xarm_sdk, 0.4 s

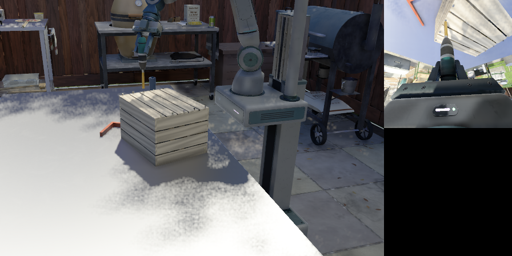R 555 7 368, 37 44 -82, -77 64 0, 34. Base. Camera 854 1556 662, -30 -88 -37, -95 31 2
arm.set_servo_cartesian([555.3, 7.2, 367.8, 180.0, 35.1, -130.0])
arm.set_gripper_position(262)
base.move(0.0, 0.0, 0.0)

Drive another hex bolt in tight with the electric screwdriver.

arm.set_servo_cartesian([554.6, 7.1, 375.8, 180.2, 35.2, -129.9])
arm.set_gripper_position(1)
